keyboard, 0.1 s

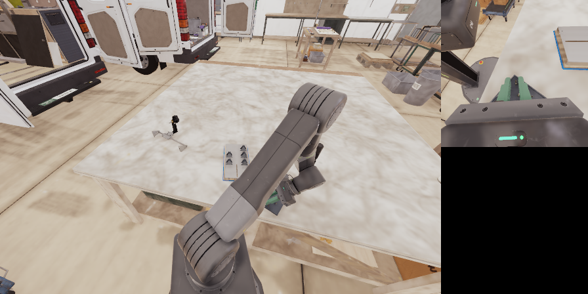R 208 707 399, -74 67 -5, -8 0 100, 16. Base. Camera 735, 0 68 73, 100 0 0

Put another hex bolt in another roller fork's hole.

> x3
